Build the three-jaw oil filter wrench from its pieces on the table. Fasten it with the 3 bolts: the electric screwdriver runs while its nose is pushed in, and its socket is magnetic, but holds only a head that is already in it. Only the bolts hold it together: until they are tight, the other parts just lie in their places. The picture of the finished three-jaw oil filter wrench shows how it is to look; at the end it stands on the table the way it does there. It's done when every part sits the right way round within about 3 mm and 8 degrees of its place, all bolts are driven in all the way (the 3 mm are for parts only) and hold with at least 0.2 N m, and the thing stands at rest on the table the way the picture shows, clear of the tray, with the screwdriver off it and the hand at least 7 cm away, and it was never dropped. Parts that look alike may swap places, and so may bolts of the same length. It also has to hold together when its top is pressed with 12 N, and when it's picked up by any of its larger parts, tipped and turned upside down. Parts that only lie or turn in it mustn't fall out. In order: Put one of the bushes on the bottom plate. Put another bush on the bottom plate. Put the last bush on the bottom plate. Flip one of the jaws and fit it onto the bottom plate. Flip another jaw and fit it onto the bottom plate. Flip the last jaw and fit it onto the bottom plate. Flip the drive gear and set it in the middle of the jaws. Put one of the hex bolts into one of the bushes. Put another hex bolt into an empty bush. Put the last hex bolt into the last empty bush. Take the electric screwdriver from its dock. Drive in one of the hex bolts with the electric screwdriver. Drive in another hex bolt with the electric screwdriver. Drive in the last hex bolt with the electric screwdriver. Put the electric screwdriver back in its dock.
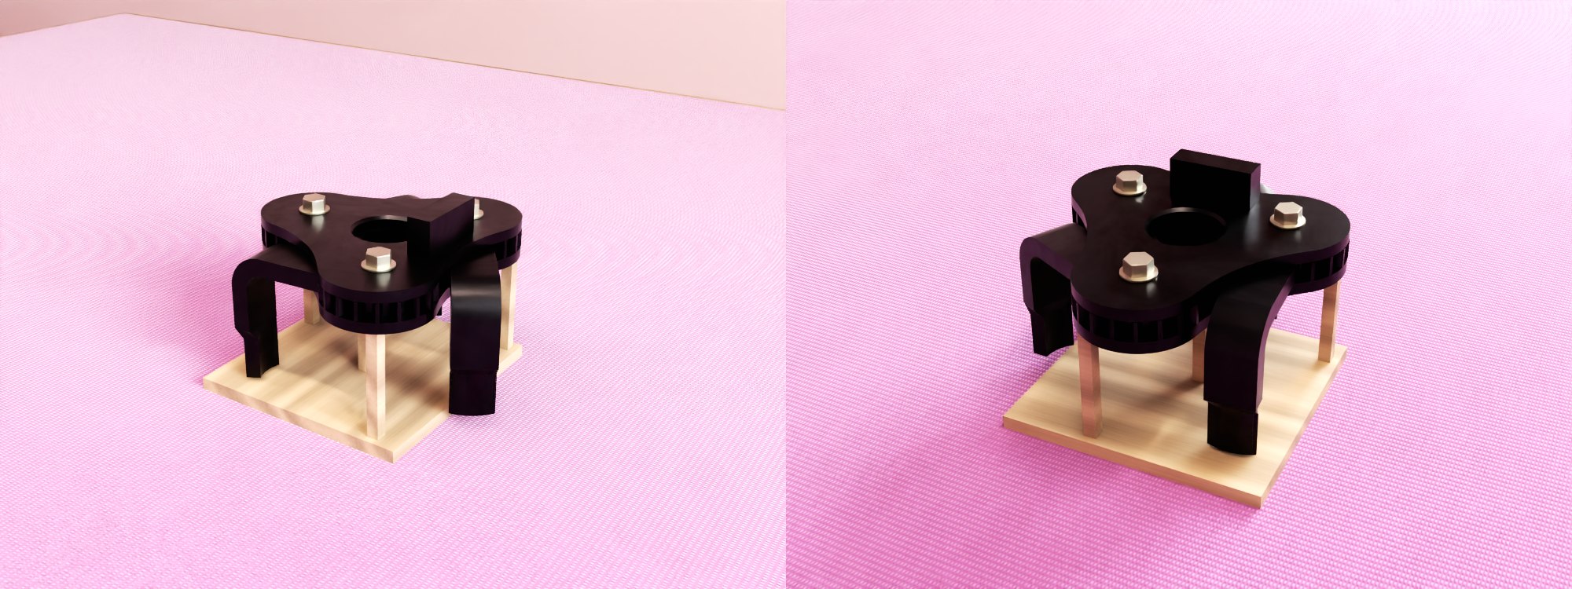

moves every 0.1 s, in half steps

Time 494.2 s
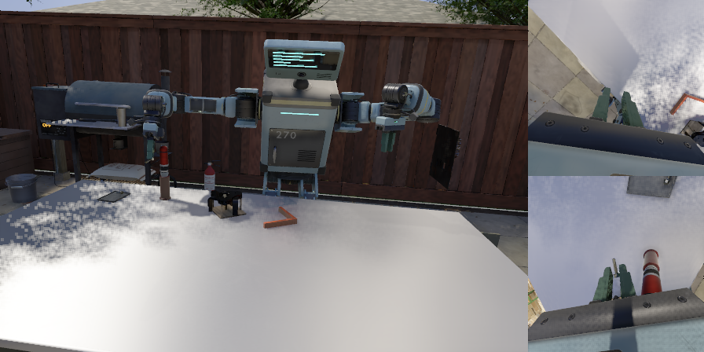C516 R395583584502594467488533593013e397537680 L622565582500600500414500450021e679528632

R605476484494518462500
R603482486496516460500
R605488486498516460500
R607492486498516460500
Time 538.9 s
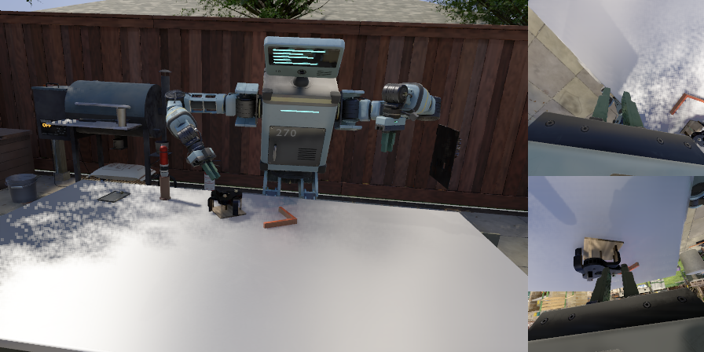C516 R455603595557575466550502587019e397536679 L622565582500600500414500450021e679526632

R417512574515498531500
R417514574515498529500e510484567
R415514574515498529500
R414514572515498529500
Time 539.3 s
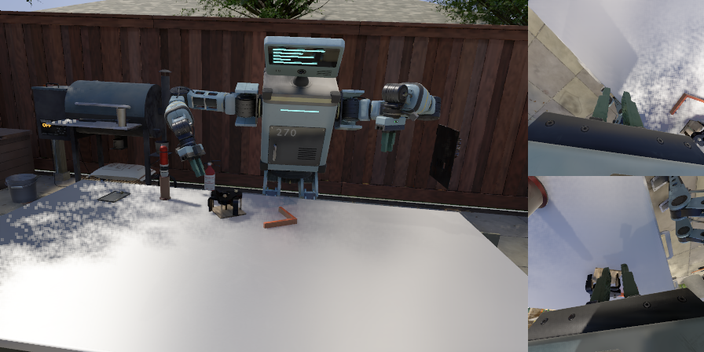C516 R436606611539588475548503588019e399531694 L622565582500600500414500450021e679526632

R414514572515498531500
R412512569515496531500e516480545
R408514567517496531500
R401512560519498534500
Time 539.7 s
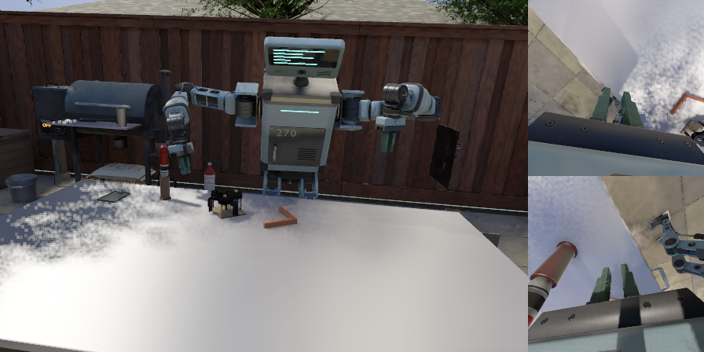C516 R417609626519597486545504589019e402526704 L622565582500600500414500450021e679526632

R396510550520498536500e505484510
R393510536517498535500
R392510522517498533503
R394510500517498529500e486506463
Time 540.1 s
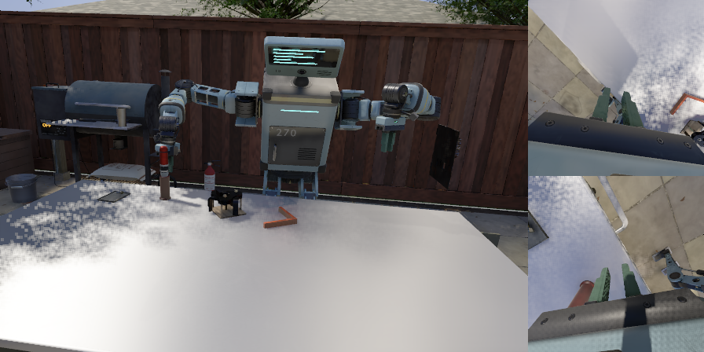C516 R394611633494600500543503590022e403523703 L622565582500600500414500450021e679526632

R397508476514498525500
R401508453512498523500
R406508441512498523503
R413506434512498521500
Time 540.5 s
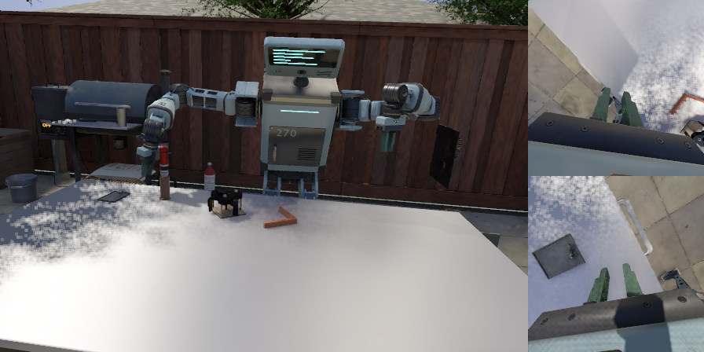C516 R372612623478597509542501591025e398528690 L622565582500600500414500450021e679526632

R419506431510498521503
R423512433512498523500
R430518438512498523500
R447526447507498515500
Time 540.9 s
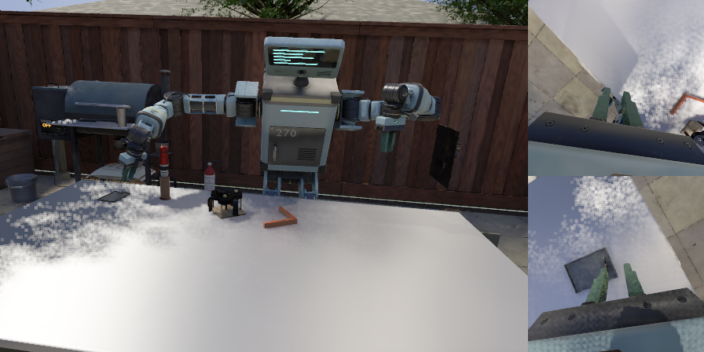C516 R356615610463591517541499591028e397537672 L622565582500600500414500450021e679526632

R462532461
R480532478
R493526489
R500516496
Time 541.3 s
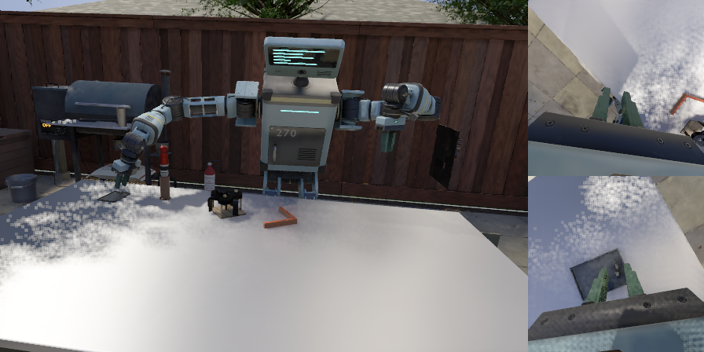C516 R352621606462591517541500591028e397541664 L622565582500600500414500450021e679526632

hold
hold
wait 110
R500500500500500500495
R498502500
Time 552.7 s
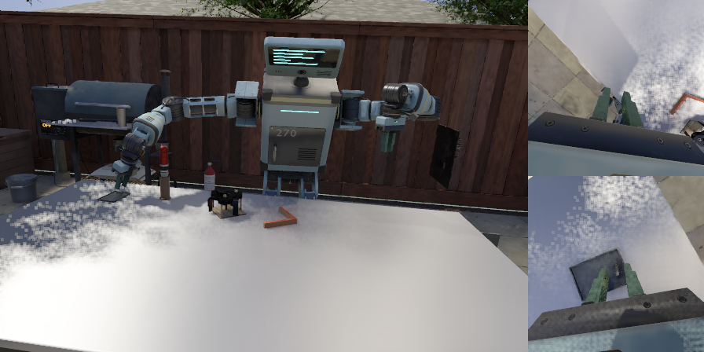C516 R353621606462591517540500591023e397542663 L622565582500600500414500450021e679526632

R496504502500500500486
R492506505
R487510507500498500491
R485512507
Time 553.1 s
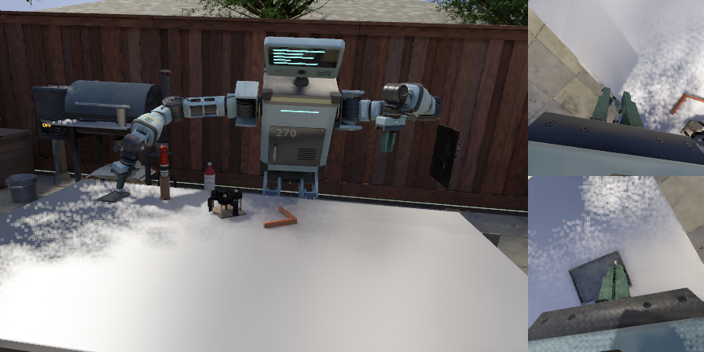C516 R351623607462591517540500592000e397542663 L622565582500600500414500450021e679526632

R489510507
R492510505
R496512502
R498512500
